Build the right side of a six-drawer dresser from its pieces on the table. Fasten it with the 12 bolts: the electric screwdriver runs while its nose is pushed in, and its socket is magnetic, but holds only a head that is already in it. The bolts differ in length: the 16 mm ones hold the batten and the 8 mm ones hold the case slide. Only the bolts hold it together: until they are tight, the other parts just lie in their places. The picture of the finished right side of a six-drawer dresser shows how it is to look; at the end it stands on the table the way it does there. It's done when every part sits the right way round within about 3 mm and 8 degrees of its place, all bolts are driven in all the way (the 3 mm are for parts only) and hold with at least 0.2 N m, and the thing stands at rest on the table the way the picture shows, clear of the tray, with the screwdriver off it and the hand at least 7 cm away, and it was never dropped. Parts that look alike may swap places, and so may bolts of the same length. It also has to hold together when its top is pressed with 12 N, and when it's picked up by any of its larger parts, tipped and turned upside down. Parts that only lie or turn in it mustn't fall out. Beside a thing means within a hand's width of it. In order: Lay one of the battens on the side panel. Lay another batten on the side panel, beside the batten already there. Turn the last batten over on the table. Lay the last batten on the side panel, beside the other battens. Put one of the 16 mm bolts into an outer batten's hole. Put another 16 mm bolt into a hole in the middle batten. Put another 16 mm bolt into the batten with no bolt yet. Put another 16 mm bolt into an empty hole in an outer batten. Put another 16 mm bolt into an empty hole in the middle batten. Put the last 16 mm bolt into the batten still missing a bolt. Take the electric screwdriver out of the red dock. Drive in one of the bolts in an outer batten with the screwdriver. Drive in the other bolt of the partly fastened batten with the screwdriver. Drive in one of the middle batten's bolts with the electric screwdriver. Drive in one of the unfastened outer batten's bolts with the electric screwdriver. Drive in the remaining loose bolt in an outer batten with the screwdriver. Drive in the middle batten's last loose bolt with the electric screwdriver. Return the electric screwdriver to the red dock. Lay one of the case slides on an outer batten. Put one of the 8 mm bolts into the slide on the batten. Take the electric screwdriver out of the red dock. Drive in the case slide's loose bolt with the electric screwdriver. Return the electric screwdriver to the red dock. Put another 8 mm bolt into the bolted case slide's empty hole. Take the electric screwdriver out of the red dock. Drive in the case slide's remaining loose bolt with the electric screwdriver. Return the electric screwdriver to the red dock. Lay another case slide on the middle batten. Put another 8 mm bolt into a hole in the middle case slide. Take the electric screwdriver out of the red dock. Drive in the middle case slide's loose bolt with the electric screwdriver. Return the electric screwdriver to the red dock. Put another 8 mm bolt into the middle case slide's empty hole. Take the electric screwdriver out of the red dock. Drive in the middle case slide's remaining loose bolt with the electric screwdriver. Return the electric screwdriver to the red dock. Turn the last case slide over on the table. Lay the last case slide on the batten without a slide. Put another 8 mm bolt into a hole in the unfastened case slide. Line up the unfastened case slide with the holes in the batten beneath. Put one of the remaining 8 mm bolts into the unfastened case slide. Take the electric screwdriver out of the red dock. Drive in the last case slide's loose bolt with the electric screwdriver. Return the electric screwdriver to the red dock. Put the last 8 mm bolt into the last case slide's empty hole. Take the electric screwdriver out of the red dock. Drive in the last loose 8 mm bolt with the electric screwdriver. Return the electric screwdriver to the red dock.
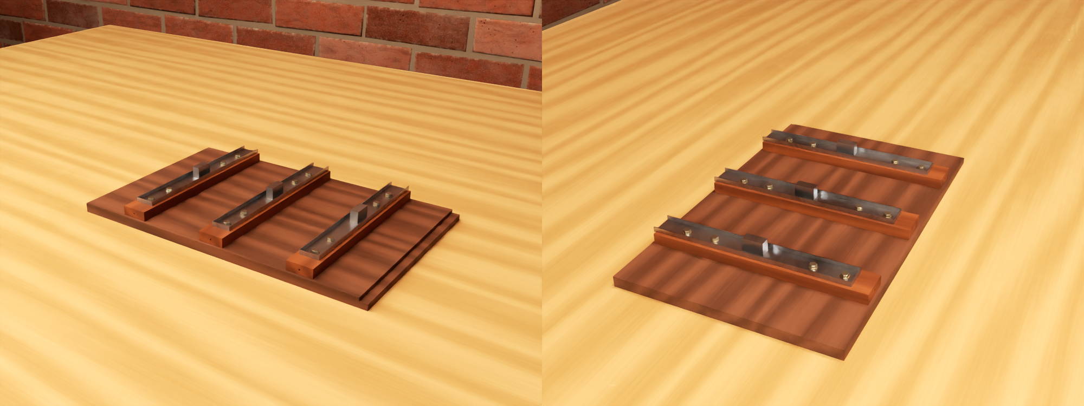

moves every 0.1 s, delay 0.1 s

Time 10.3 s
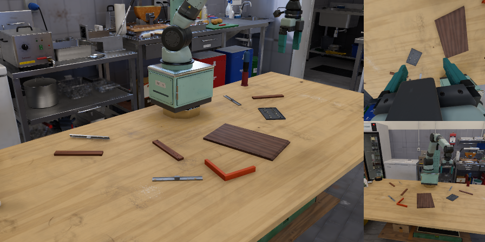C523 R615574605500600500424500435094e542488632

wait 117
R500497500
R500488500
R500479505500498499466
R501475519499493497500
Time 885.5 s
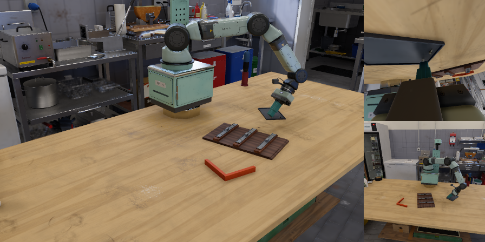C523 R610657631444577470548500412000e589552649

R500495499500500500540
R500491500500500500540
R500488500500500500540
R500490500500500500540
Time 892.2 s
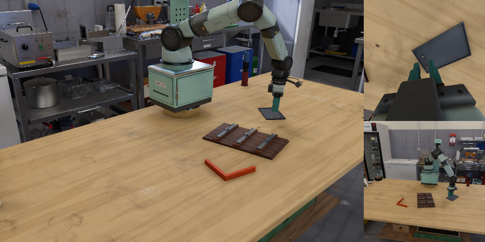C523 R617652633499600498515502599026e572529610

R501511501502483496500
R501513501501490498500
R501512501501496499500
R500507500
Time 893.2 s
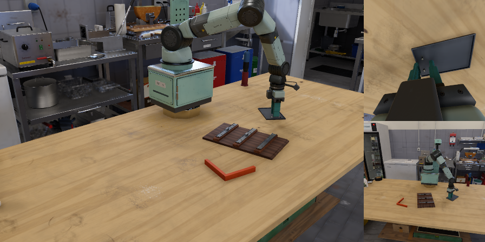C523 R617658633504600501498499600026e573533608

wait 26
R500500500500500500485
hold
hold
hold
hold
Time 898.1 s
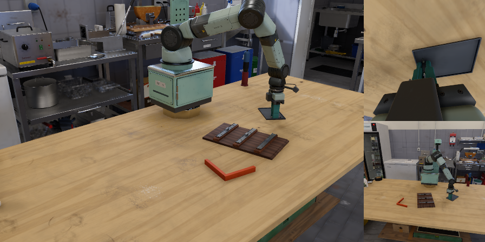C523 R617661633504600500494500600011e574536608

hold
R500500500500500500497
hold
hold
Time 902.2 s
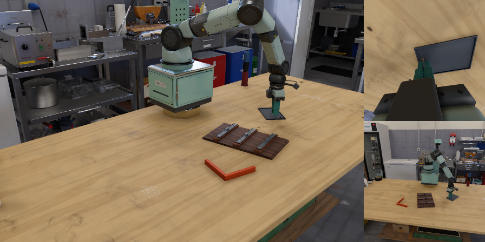C523 R616654630506600496499504600005e571527611

R492487470485522493500
R493492469484523492500
R493494469484523491500
R493496470484522491500
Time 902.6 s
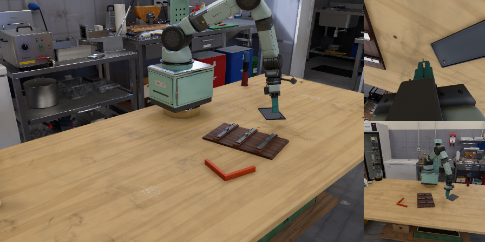C523 R613649618512595472532523592005e573518628

R492496469484522490500
R492496468484522488500
R491497467484521488500
R490498468483521488500
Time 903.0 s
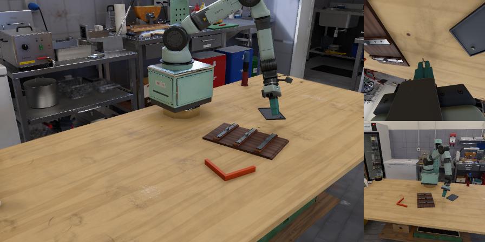C523 R610647604513584447564534569005e577521638

R491498471483520487500
R490498471482520486500
R489497470483519487500
R487496469483518486500
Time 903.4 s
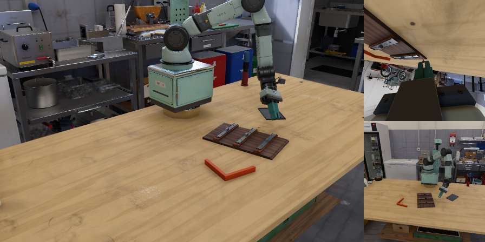C523 R605646590508565425587532537005e582530642

R487495470482516486500
R486495470481515485500
R486496470480515485500
R488500473482513487500
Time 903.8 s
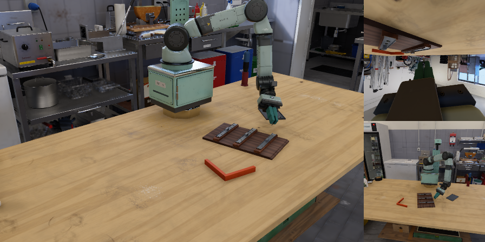C523 R600644577499542409598517507005e586542644

R489504476485510489500
R492508481489507492500
R495512488493504495500e503525493
R497513494496502498500
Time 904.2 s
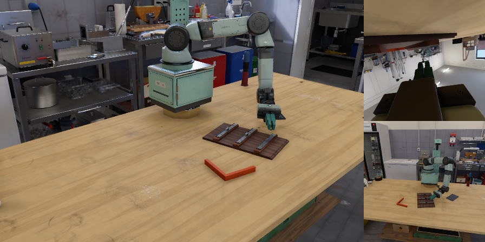C523 R596646567491523403600502491005e589555642

R498512498
R499508500
R500504500
hold
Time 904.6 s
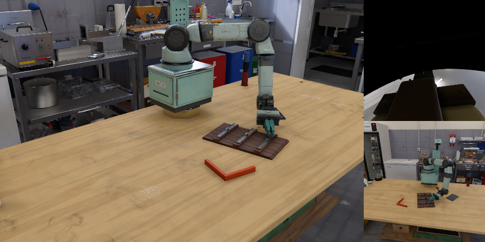C523 R595650566490521403599501490005e589559641

hold
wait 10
R500500500500500499500
R501500500501499499500
R502501501
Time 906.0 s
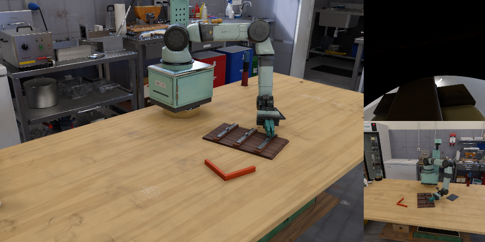C523 R595651566490521403600500490005e589559641

hold
hold
hold
R500501500
hold
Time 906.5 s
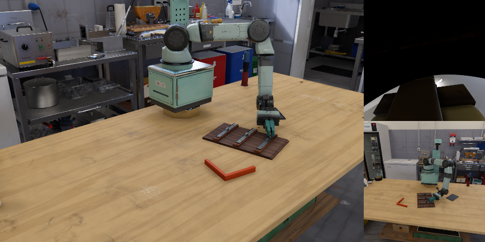C523 R595651567491522403600500491005e589559642

R500501500
R500501500
R500501500
R500501500
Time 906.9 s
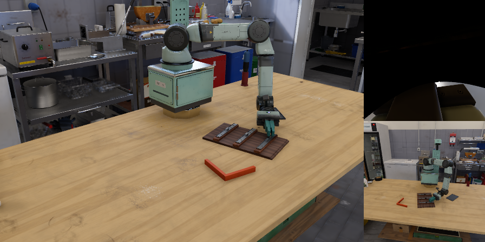C523 R596651567491522403600500491005e589560642

R500501500
R500501500
R500501500
R500501500
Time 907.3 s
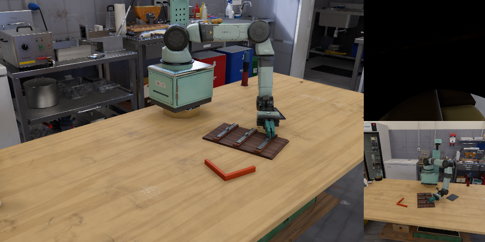C523 R596652567491522403600500491005e589560642

hold
R500501500
hold
R500501500
hold
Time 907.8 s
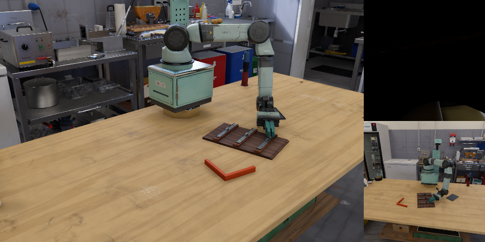C523 R596652567491522403600500491005e589561641

R500501500
hold
R500501500
hold
R500501500
